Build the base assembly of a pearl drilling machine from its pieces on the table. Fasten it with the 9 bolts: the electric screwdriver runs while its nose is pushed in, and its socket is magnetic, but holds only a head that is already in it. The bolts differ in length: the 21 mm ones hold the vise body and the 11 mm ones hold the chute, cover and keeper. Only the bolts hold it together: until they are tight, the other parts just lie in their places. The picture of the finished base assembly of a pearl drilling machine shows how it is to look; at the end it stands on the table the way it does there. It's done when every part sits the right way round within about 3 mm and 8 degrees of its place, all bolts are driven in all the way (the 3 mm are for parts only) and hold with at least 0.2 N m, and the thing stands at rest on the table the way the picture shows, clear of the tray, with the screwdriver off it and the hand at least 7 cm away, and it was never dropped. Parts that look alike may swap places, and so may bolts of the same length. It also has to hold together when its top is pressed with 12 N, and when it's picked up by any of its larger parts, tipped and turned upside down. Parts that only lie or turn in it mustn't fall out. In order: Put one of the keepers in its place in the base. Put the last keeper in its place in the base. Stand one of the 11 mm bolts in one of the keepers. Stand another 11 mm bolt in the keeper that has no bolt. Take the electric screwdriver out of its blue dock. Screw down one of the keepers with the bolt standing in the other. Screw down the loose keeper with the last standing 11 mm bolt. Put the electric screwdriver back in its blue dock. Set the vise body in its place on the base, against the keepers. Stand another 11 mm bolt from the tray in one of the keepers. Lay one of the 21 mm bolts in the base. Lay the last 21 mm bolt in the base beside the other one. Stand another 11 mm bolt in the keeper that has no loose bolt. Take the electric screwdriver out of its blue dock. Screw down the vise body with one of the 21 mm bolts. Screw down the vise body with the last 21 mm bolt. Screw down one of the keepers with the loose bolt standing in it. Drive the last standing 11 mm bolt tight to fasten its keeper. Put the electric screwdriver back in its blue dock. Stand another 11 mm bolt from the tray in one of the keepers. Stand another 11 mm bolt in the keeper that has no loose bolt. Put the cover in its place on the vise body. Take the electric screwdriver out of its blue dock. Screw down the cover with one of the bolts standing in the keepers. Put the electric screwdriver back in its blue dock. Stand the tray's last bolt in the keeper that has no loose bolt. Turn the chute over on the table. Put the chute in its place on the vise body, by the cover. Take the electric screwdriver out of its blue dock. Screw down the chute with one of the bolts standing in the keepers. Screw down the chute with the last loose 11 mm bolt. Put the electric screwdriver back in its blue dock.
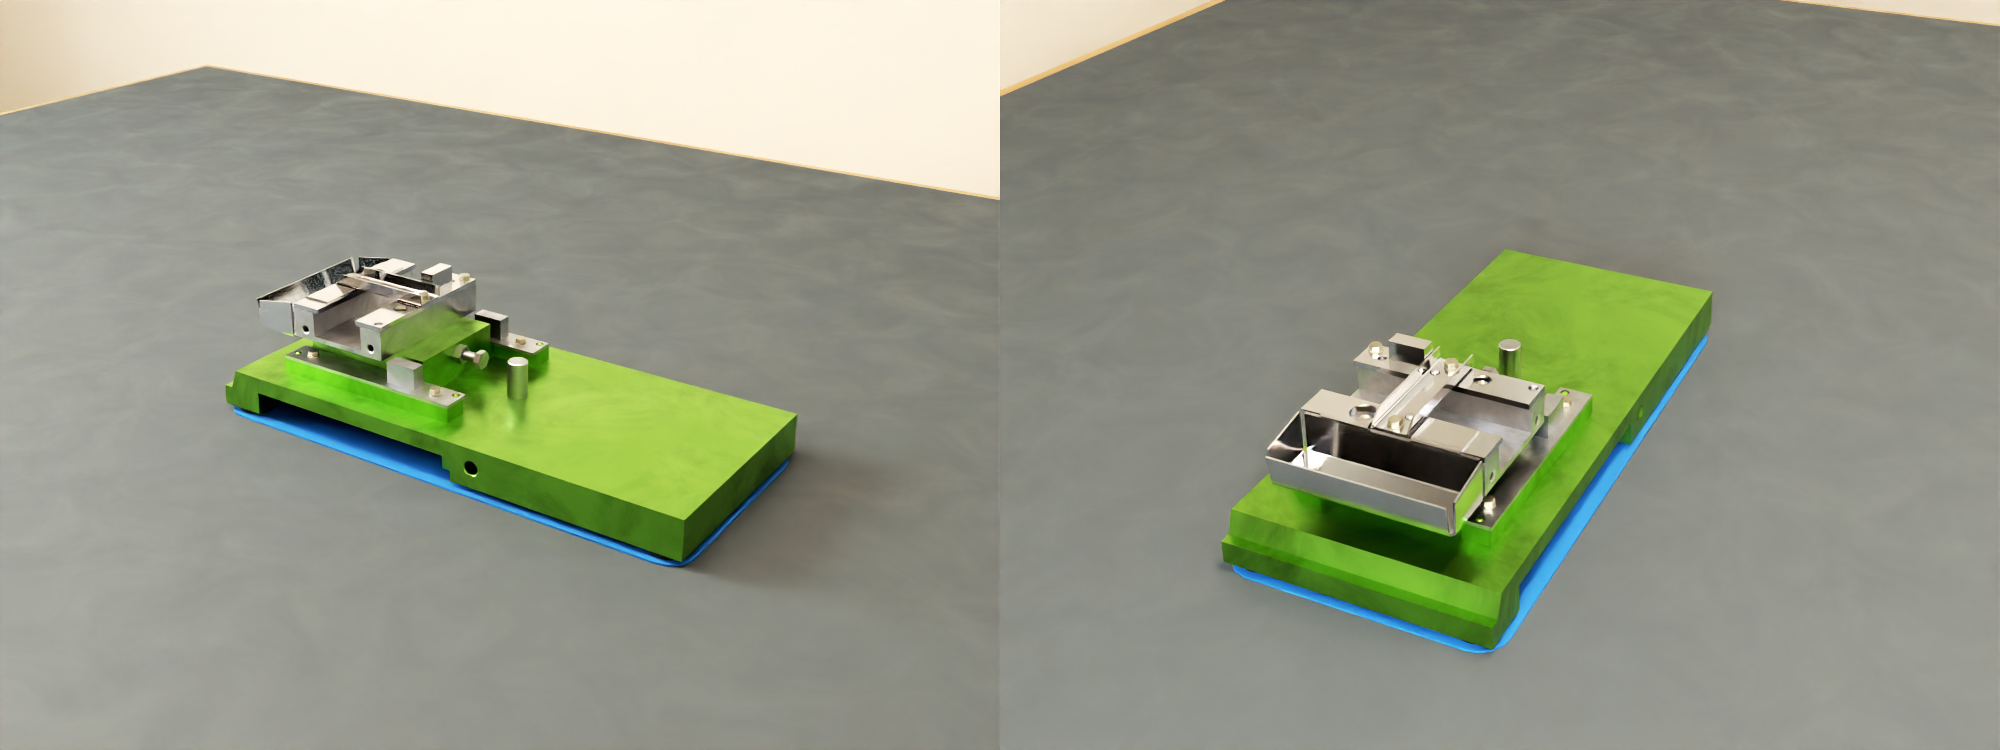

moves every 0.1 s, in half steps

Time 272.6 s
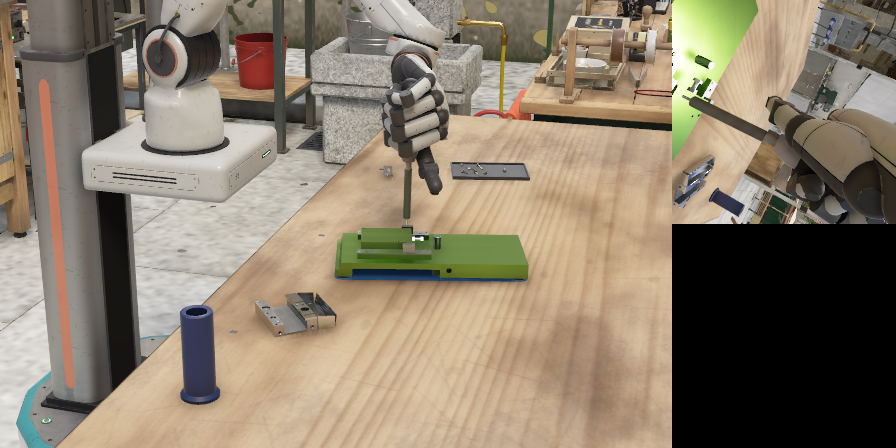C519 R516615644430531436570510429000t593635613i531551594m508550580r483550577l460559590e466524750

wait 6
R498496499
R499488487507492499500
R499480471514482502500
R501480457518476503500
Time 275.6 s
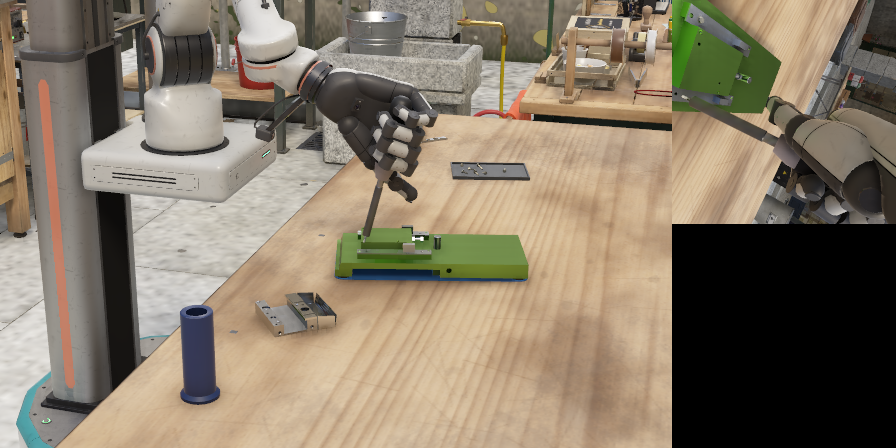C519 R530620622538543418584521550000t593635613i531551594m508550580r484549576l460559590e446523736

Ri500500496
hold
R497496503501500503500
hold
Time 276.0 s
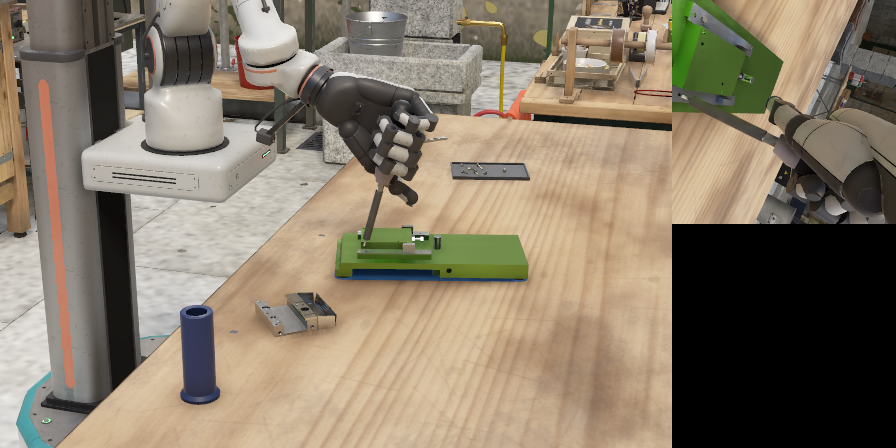C519 R530621622537543418584521549000t593635613i531551594m508550580r484549576l460559590e446523735

R499496502502500501500
hold
hold
hold
hold
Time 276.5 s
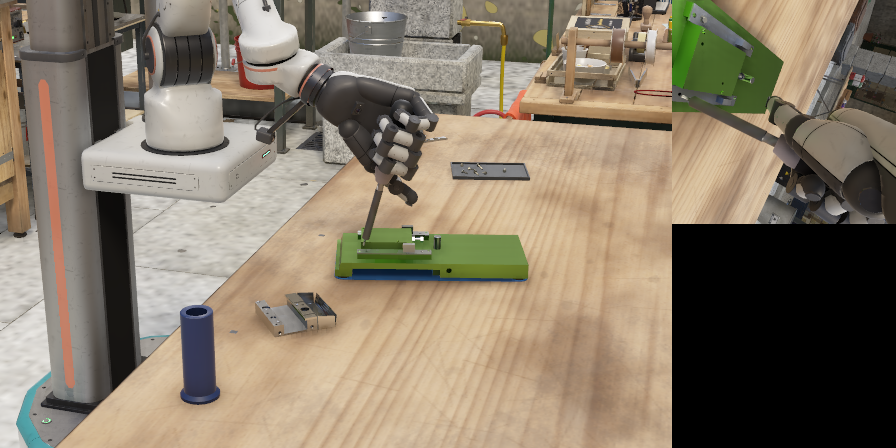C519 R530621622537543418584521550000t593635613i531551594m508550580r484549576l460559590e446523735

hold
hold
hold
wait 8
R501500503
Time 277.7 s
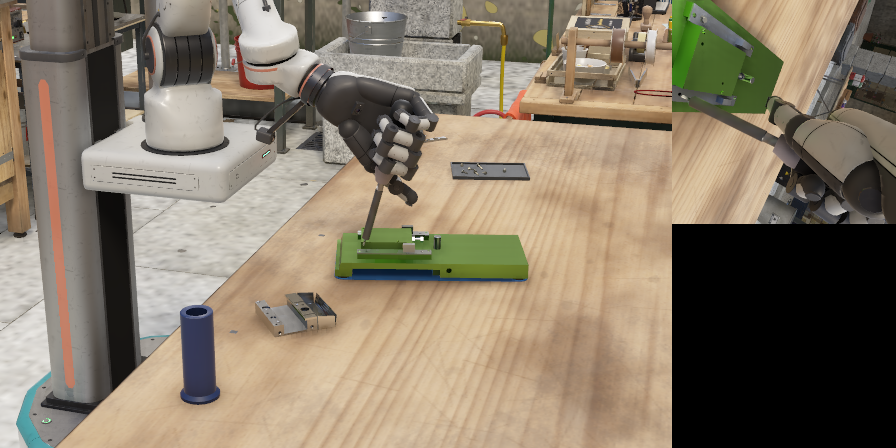C519 R530621622537543418584521550000t593635613i531551594m508550580r484549576l460559590e446523735

R501502503
R501502503
R501500503
R500502504
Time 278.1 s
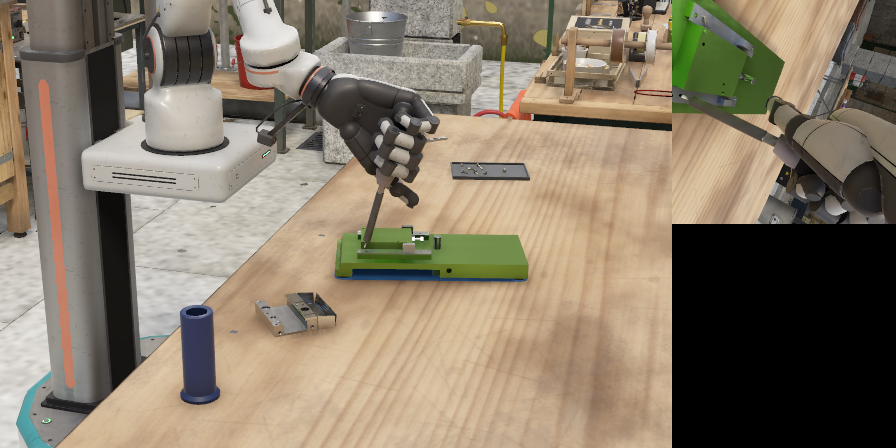C519 R531622622537543418584521549000t593635613i531551594m508550580r484549576l460559590e447523735

R498502504
R498502504
R499500502
R499502502
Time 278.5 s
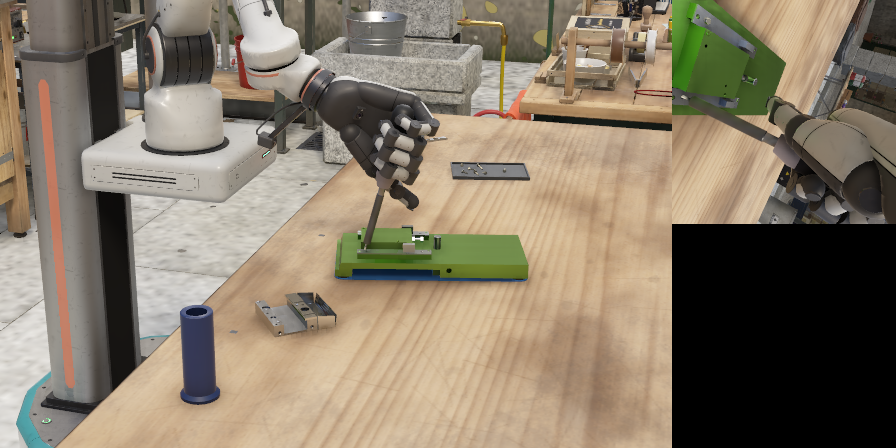C519 R531623622537543418584521549000t593635613i531551594m508550580r484549576l460559590e447523735

R498502504
R498502504
R499496502
hold
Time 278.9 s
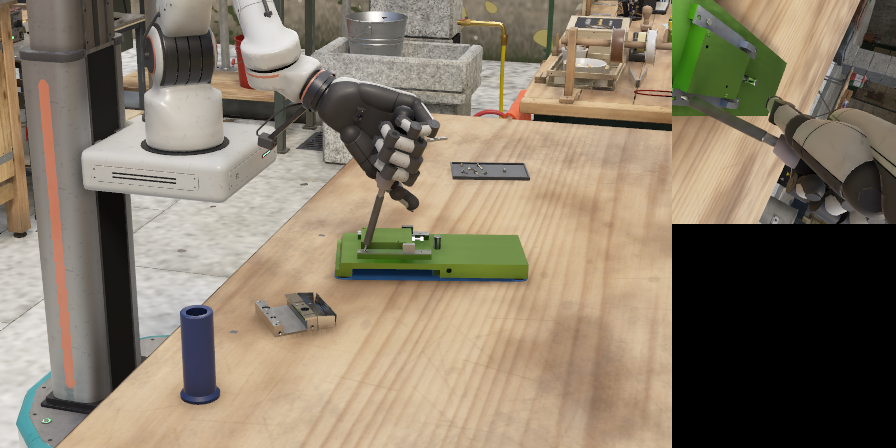C519 R531623622537544418584521550000t593635613i531551594m508550580r484549576l460559590e447523734

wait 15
R498498504
hold
R499498502
R500500500
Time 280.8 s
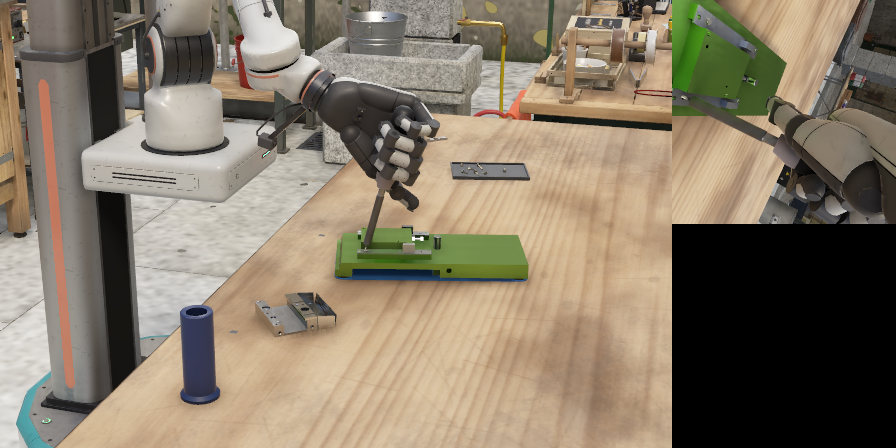C519 R531623622537543418584521549000t593635613i531551594m508550580r484549576l460559590e447523734

hold
R501500503
R501500503
R501500503
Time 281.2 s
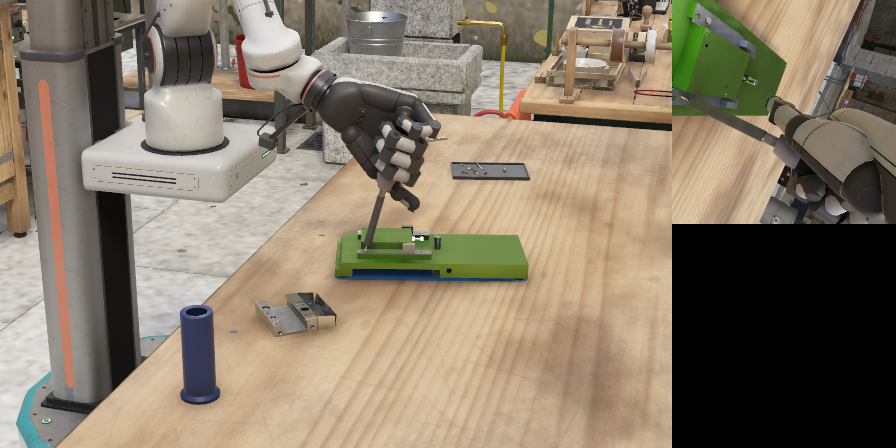C519 R531623622537544418584521550000t593635613i531551594m508550580r484549576l460559590e447524734

hold
R502498501
hold
R502496501
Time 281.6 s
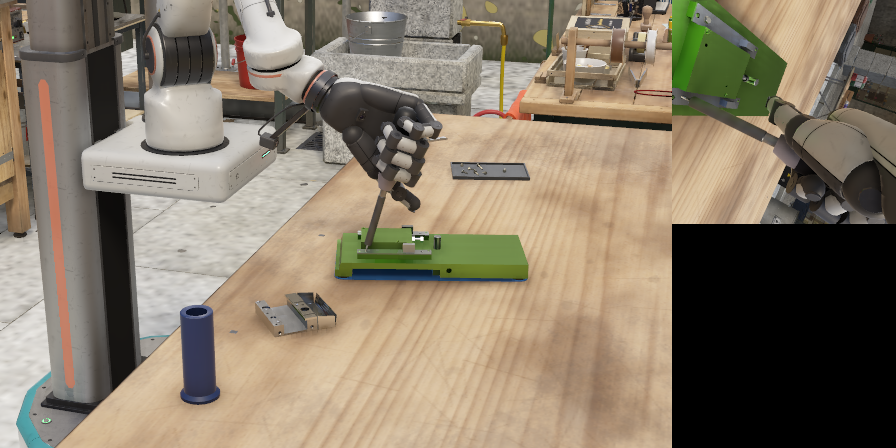C519 R531624622537544418584522550000t593635613i531551594m508550580r484549576l460559590e448524734

R501496503
R501496503
hold
R494496504500500496500
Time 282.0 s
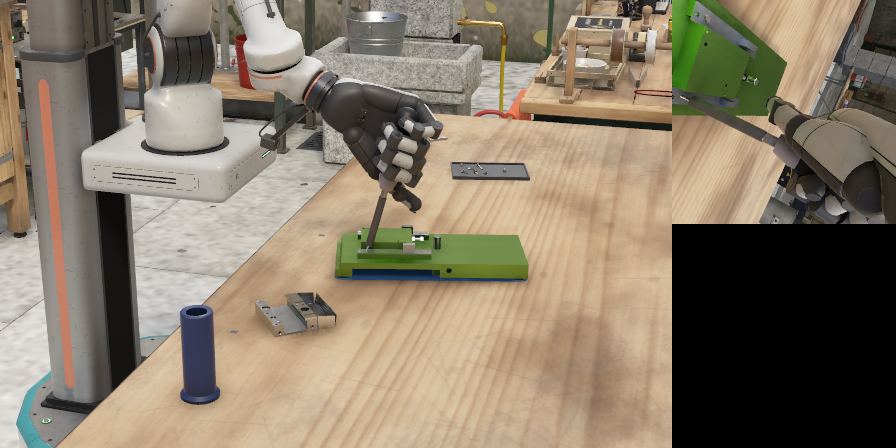C519 R532624622537544418584521550000t594635613i531551594m508550580r484549576l460559590e448524734

R484492506498500488500
R477492508496500483500
R477494508496500483500
R477496508496500483500
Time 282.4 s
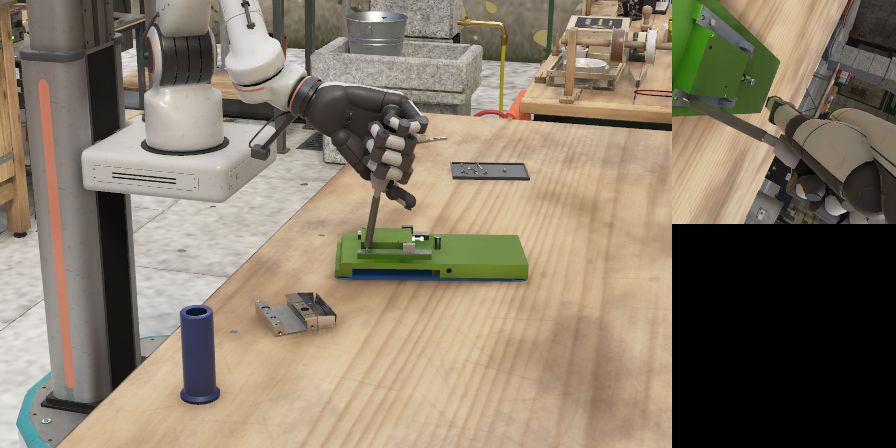C519 R528622623542537417586514550000t594635613i531551594m508550580r484549576l460559590e446523734

R477496508496500483500
R477496508496500483500
R477496508496500483500
R484498506498500490500
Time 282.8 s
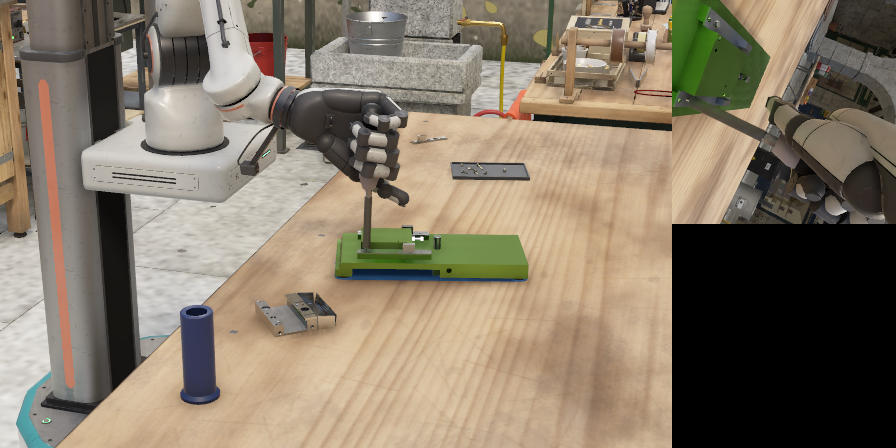C519 R524621624546528416587505549000t593635613i531551594m508550580r484549576l460559590e444524732

R492500503
R499502502500500500500l500500499
hold
hold
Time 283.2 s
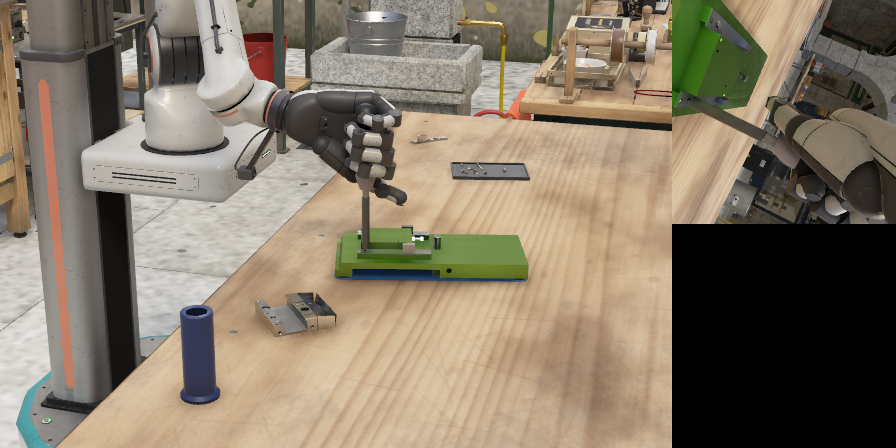C519 R523621624547527416587503549000t593635613i531551594m508550580r484549576l460558590e443524732

Rl500500498
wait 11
R498504504
R498506504
hold
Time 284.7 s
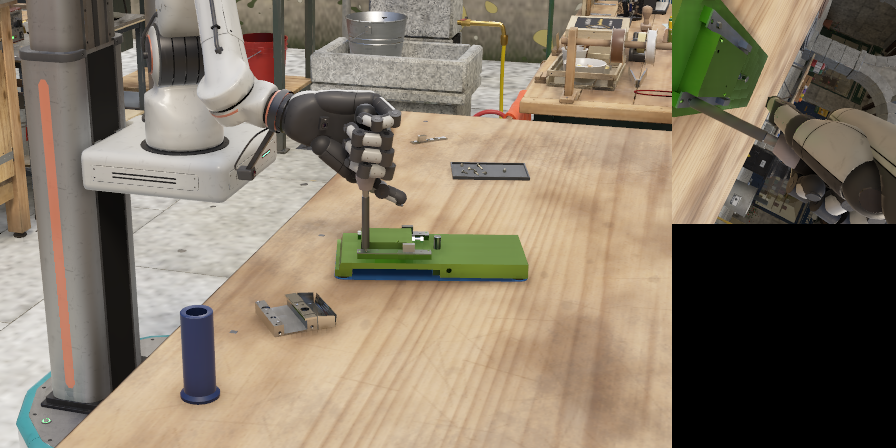C519 R523621624546527416587503549000t593635613i531551594m508550580r484549576l460558589e443524731

R501506503
R501506503
R498506504
R498506504
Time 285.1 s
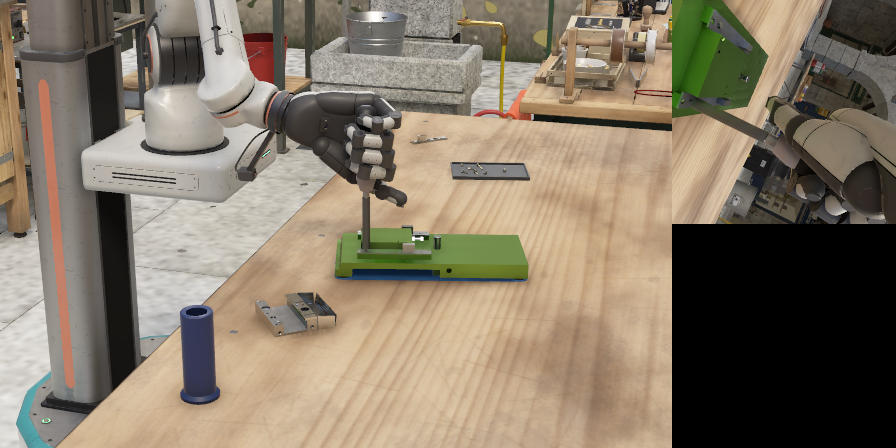C519 R523621624546527416587503549000t593635613i531551594m508550580r484549576l460558589e443524731

hold
R500508504
hold
hold
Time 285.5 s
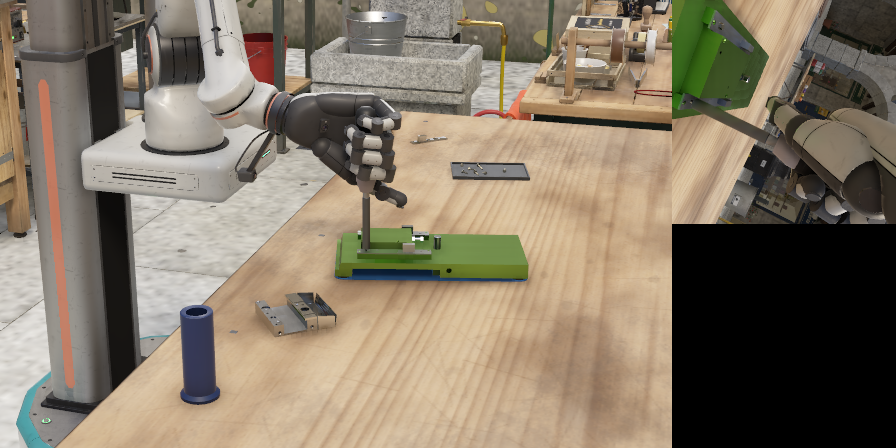C519 R523622624546527416587503549000t593635613i531551594m508550580r484549576l460558589e444524731

R498506504
hold
hold
R498508504
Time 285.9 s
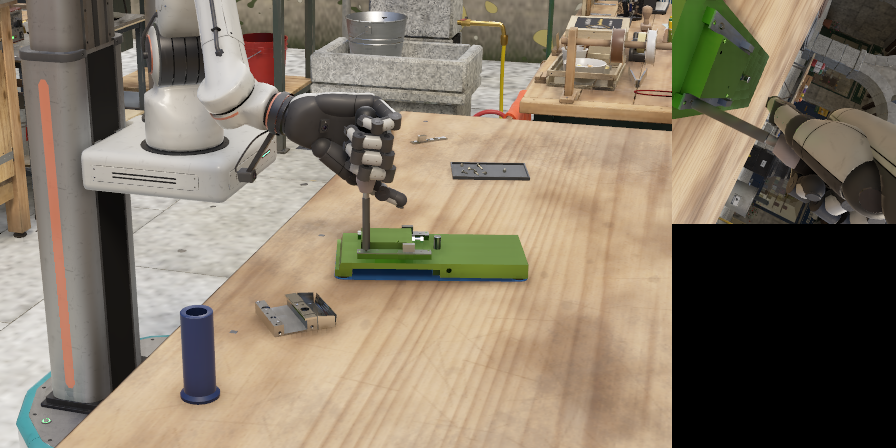C519 R523622624546528416587503549000t593635613i531551594m508550580r484549576l460558589e444525731

hold
hold
hold
hold
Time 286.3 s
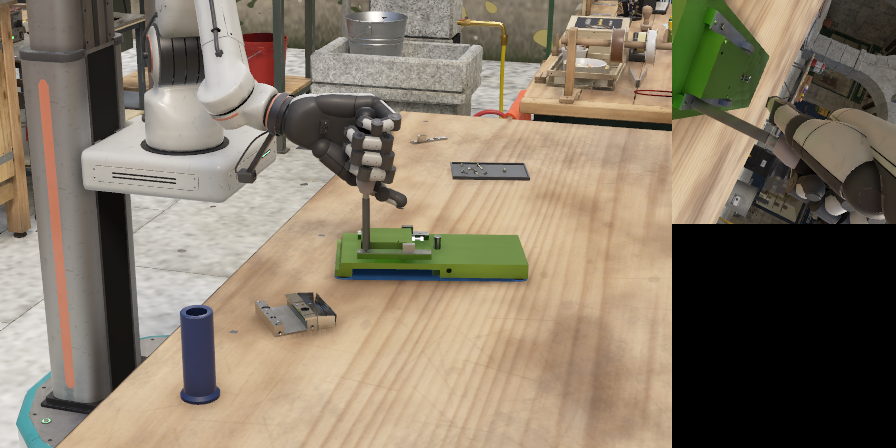C519 R523622624546528416587503549000t593635613i531551594m508550580r484549576l460558589e444525731

hold
R500508504
hold
hold
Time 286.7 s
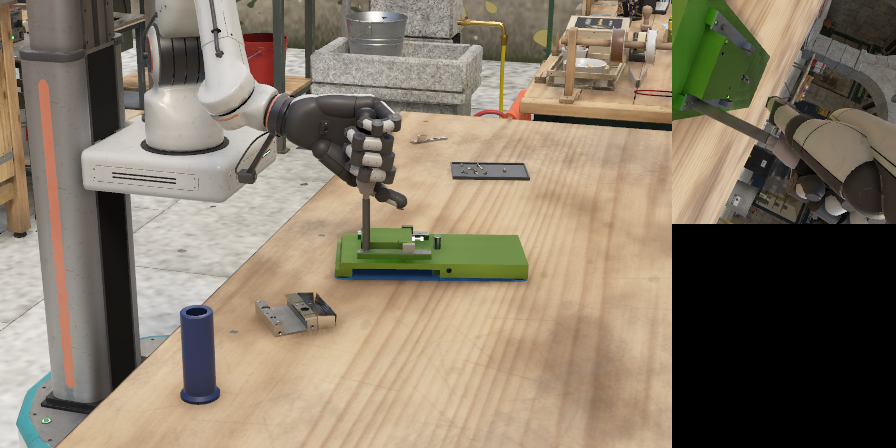C519 R523622624546528416587503549000t593635613i531551594m508550580r484549576l460558589e444525730

hold
hold
R498508504
hold
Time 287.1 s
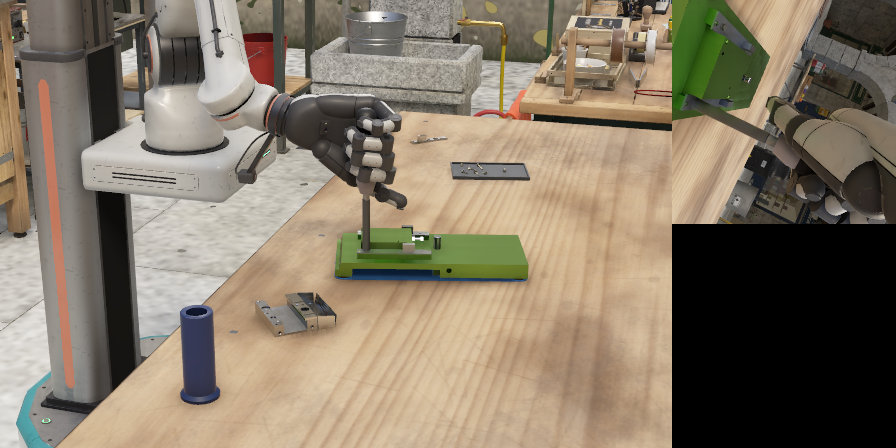C519 R523622624546528416587503549000t593635613i531551594m508550580r484549576l460558589e444525730

hold
hold
hold
R498508504
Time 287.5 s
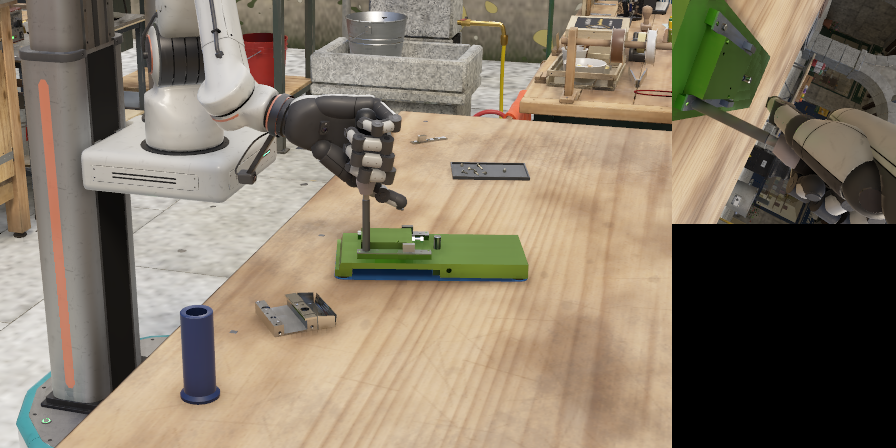C519 R523623624546528416587503549000t593635613i531551594m508550580r484549576l460558589e444525730

hold
hold
hold
R500508504
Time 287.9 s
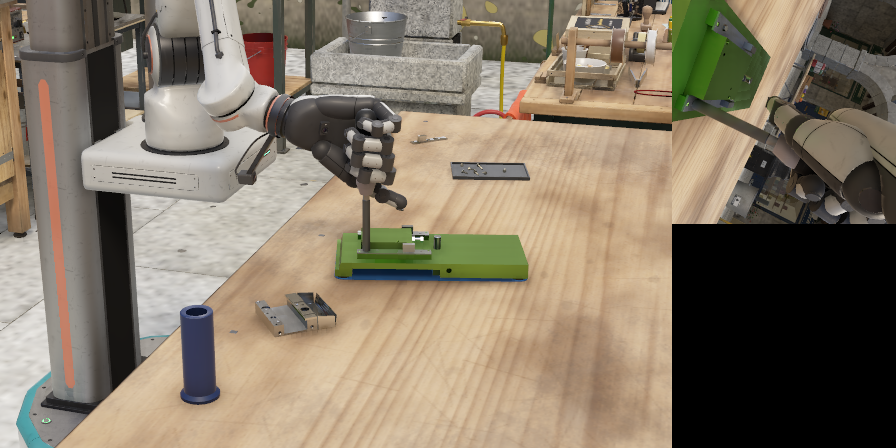C519 R523623624547528416587503549000t593635613i531551594m508550580r484549576l460558589e444525730

R498508504
hold
hold
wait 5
R498504504
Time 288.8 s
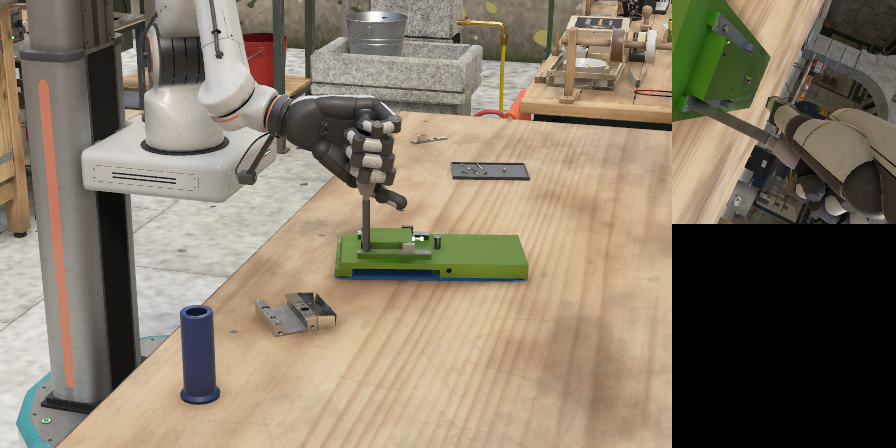C519 R523623624546528416587503549000t593635613i531551594m508550580r484549576l460558589e444525730

R498496504
R498486504
R498480504
R497474503
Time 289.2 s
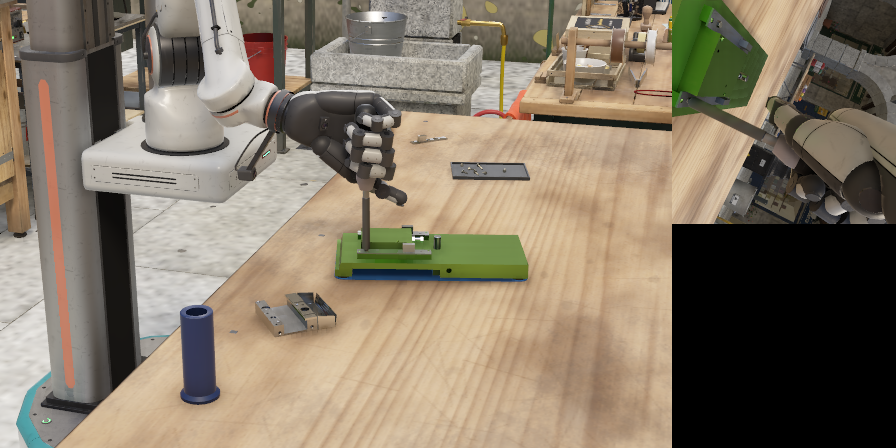C519 R523620624546527416587503549000t593635613i531551594m508550580r484549576l460558589e443524732

R497478503
hold
hold
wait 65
R499496502
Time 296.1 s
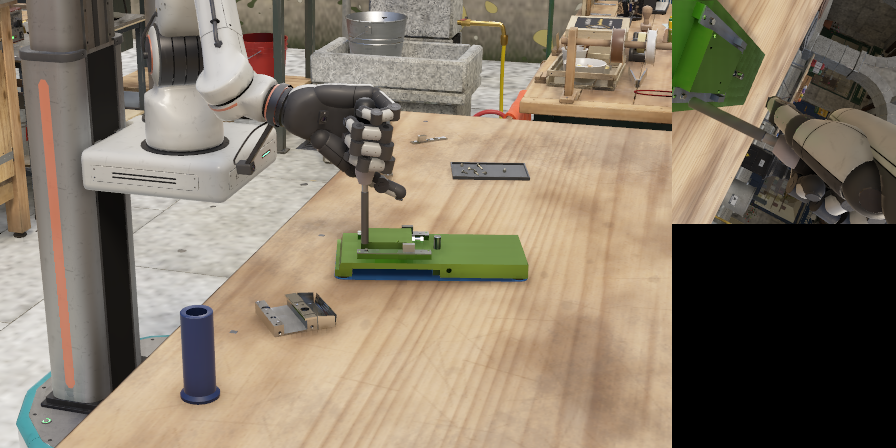C519 R523618624547527416587504549000t593635613i531551594m508550580r484549576l460558589e443523733

R499476493
R495452481502502501500
R487442458502506501500
R481446436502510501500
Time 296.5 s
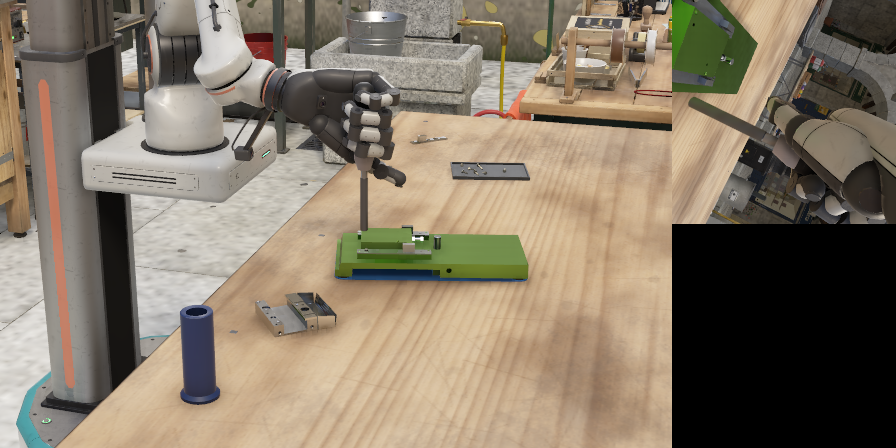C519 R522611619545527415588504547000t593635613i531551594m508550580r484549576l460558589e442522735

R474456422502512501500
R469464420502514501500
R462468419500516500500
R461472418500518500500
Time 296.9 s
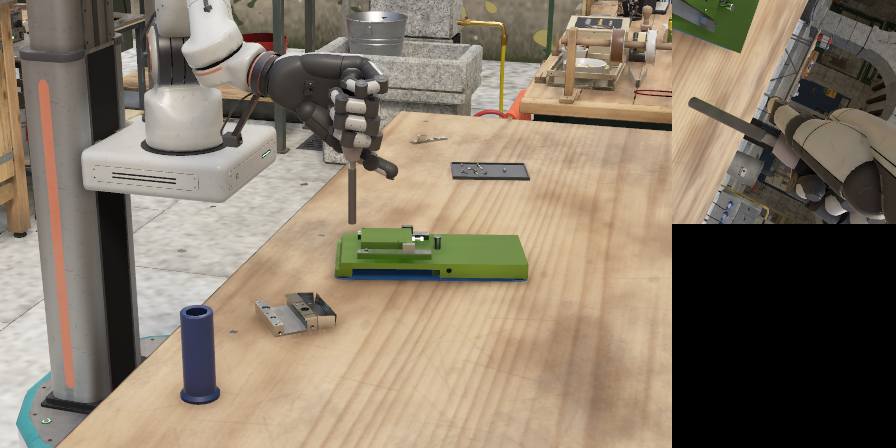C519 R514603601536527411592504538000t593635613i531551594m508550580r484549576l460558589e441524730

R462476419500518500500
R460478414500520500500
R456480414500518500500
R456482419500518500500
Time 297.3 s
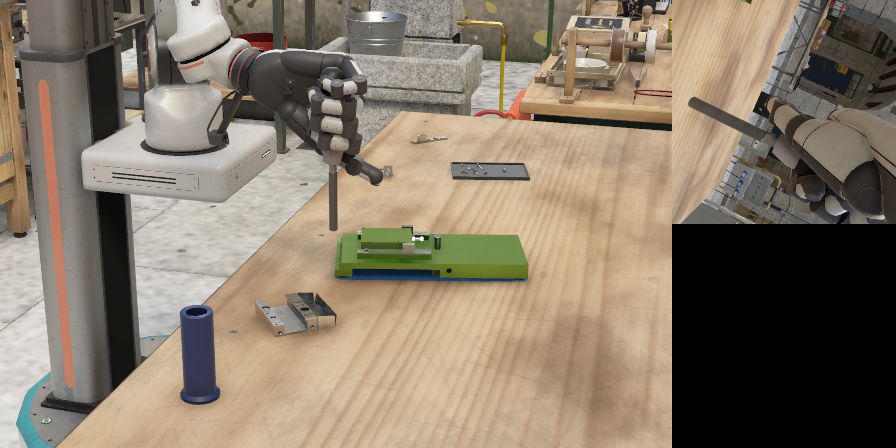C519 R505599582524528407596503526000t593635613i531551594m508550580r484549576l460558589e440529723

R450486418500518500500
R446490423500518500500
R443494424500516500500
R442498426500516500500
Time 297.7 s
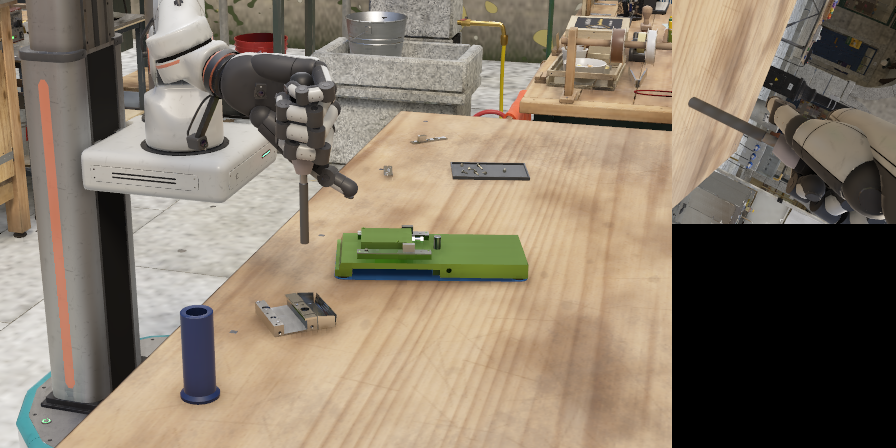C519 R493597564513528405599504514000t593635613i531551594m508550580r484549576l460558589e439535714

R438500426500516500500
R437500428500516500500
R435498427500516500500
R438496426500514500500
